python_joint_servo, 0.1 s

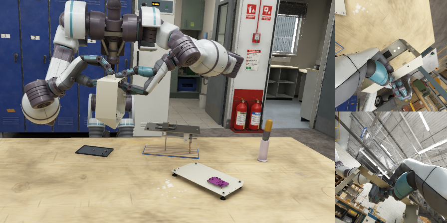R joints 36 14 -7 100 126 -59 -81, 664 -24 390, 27 95 -14, -6 16 99, 7, tips 22 44 152, 30 70 154, 6 72 153. L joints 81 48 -63 100 117 -64 119, 677 18 382, -16 -99 4, -7 5 100, 0, tips 21 -49 153, 29 -64 155, 6 -64 154. Torso joints 518. Base. Camera 1734 -21 532, -95 19 -24, 18 98 6
right.servo_j([0.633, 0.241, -0.123, 1.753, 2.201, -1.029, -1.408])
right.gripper.move(0.007)
right.move_thumb(0.022, 0.044, 0.152)
right.move_index(0.030, 0.070, 0.154)
right.move_middle(0.006, 0.072, 0.153)
left.servo_j([1.412, 0.829, -1.106, 1.748, 2.044, -1.113, 2.075])
left.gripper.move(0.000)
left.move_thumb(0.021, -0.049, 0.153)
left.move_index(0.029, -0.064, 0.155)
left.move_middle(0.006, -0.064, 0.154)
torso.move(0.518)
base.move(0.000, 0.000, 0.000)

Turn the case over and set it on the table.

right.servo_j([0.632, 0.242, -0.123, 1.753, 2.201, -1.029, -1.408])
right.gripper.move(0.032)
right.move_thumb(0.021, 0.027, 0.152)
right.move_index(0.030, 0.084, 0.155)
right.move_middle(0.006, 0.084, 0.154)
left.servo_j([1.411, 0.830, -1.105, 1.749, 2.045, -1.112, 2.074])
left.move_thumb(0.023, -0.067, 0.146)
left.move_index(0.029, -0.051, 0.149)
left.move_middle(0.007, -0.058, 0.151)
